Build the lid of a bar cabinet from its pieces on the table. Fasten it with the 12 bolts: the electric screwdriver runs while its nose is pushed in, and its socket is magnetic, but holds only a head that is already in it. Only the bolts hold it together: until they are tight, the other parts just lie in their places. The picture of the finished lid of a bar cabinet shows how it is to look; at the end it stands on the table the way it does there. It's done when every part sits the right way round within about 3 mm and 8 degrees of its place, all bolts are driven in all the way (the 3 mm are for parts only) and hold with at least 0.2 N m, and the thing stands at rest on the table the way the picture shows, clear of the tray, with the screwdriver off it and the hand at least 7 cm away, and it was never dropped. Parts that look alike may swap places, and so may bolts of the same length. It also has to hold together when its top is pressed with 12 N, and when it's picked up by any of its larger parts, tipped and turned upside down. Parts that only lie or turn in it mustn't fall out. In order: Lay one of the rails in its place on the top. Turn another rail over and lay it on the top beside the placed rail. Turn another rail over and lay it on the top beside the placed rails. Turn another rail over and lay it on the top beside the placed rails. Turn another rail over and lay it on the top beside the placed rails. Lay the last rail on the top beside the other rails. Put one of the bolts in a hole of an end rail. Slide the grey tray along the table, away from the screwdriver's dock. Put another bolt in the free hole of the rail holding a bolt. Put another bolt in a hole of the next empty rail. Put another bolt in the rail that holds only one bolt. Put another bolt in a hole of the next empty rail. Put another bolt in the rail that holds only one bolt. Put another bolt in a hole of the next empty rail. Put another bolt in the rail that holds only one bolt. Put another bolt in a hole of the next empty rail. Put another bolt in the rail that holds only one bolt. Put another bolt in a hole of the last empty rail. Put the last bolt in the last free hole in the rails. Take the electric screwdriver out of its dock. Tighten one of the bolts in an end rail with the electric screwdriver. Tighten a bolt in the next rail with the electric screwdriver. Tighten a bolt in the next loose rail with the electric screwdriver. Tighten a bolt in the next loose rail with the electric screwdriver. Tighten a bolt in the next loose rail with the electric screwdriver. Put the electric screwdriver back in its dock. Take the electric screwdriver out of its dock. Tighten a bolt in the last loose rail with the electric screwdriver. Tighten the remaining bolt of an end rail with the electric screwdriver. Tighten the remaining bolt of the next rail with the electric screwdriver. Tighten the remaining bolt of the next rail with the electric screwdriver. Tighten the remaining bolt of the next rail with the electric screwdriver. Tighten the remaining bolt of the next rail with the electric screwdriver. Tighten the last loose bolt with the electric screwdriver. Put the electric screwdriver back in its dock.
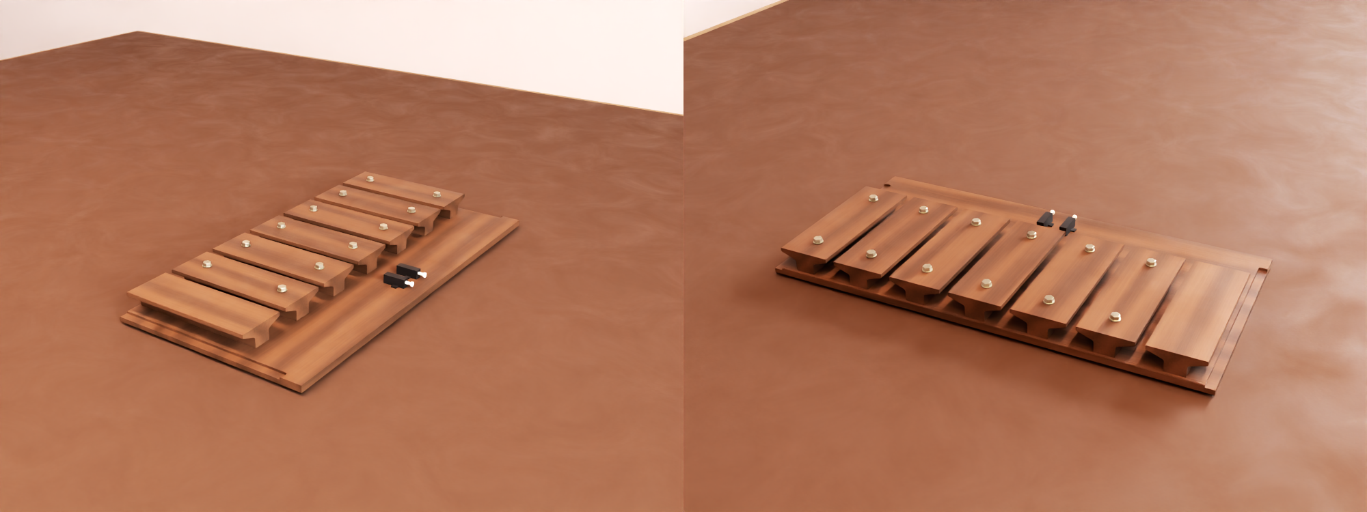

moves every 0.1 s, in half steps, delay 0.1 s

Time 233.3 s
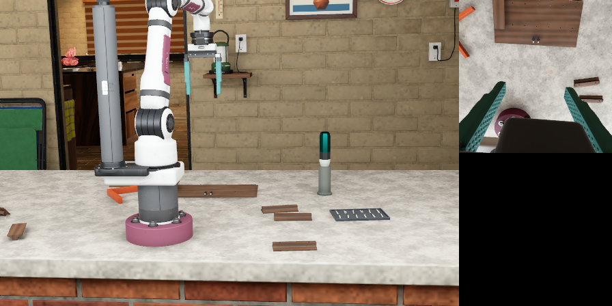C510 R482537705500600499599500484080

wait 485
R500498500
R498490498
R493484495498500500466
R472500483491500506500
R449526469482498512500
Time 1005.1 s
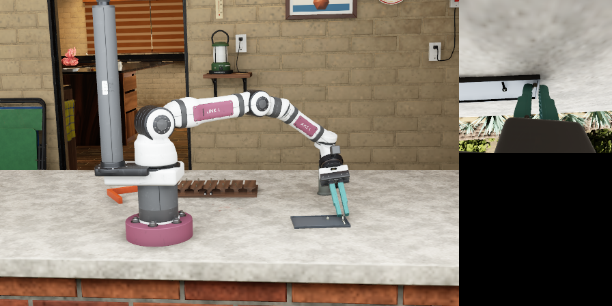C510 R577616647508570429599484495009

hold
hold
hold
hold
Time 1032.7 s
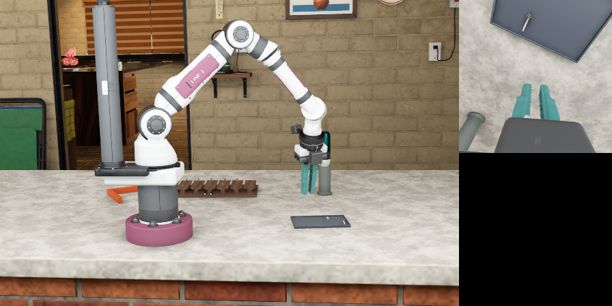C510 R552604659497594533403505478011

R532512443518530509500
R532514443518530507500
R528516448515528505500
R526520454513524504500
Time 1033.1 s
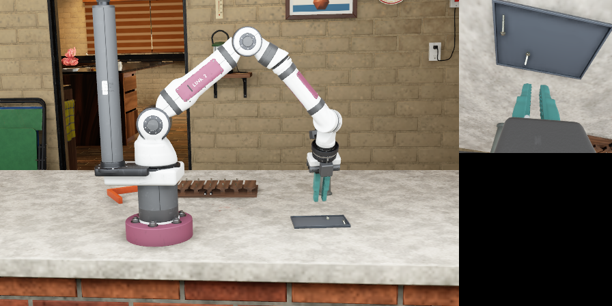C510 R559607648500589545400500500011

R519524470509518502500
R510526490504510501500
R502520502
hold
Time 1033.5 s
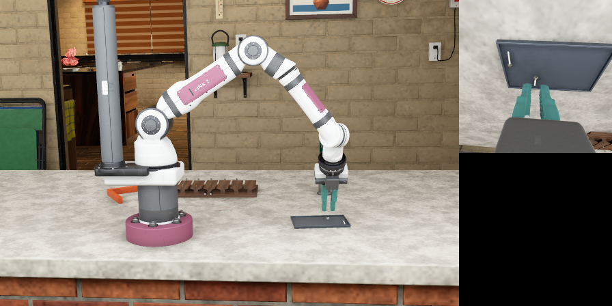C510 R562612643503586551401497511011

hold
hold
hold
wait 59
R501506504500498500500
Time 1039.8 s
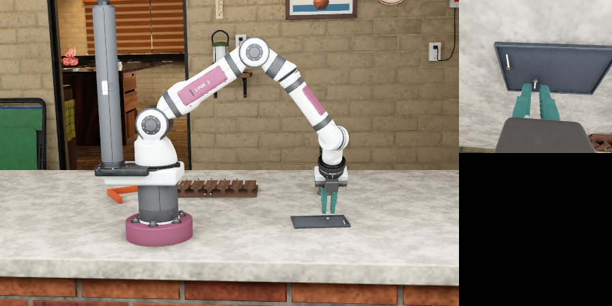C510 R562612643504586550401498511011

R500512508
R500514510500496500500
R502514510
R504512507500498500500
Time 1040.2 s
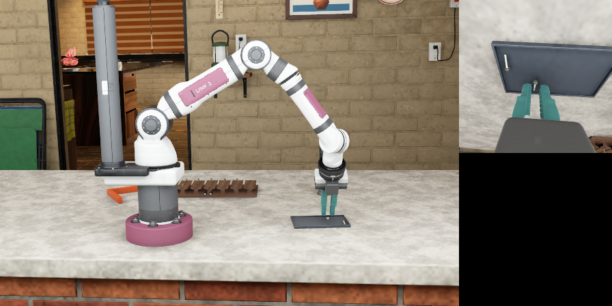C510 R562615645502586550400498509011

R503510506500498500500
R501508504
R501506504
R501504504
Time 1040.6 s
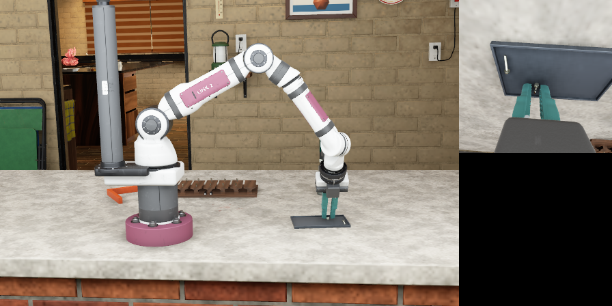C510 R563617646502586550400497508011

hold
hold
R500500500500500500489
hold
hold
